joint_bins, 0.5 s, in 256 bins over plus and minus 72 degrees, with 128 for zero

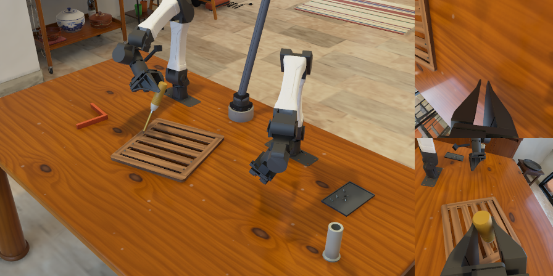R joints 12 -11 121 39 40 101, 327 -83 211, 17 82 -55, 93 6 37, 31. L joints -30 8 116 59 63 -13, 302 360 53, 20 -42 -89, -25 85 -46, 13. Camera 1321 1198 1026, -58 -61 -54, -72 69 -2

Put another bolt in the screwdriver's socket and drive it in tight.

123 124 142 114 131 136 72 103 126 127 129 148 63 45
